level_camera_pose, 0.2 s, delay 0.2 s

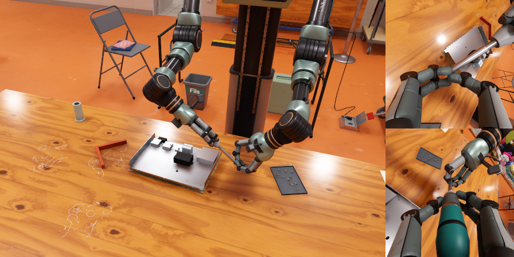R 67 591 793, 72 65 -25, 20 -53 -82, 19, tips 0 -18 145, 12 19 146, -12 17 146. L 152 667 771, -61 76 21, -37 -51 78, 0, tips 0 5 129, 12 -5 130, -12 -3 130. Base. Camera 827, 1 57 82, 100 -2 0
R517648448572565475520447418019t500500500i500500500m500500500 L538667443439576521463449578000t500500500i500500500m500500500 B500500500

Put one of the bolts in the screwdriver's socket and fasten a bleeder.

R517648448572565475524444421005t500525489i500476489m500483494 Lt500499499i500503499m500503499
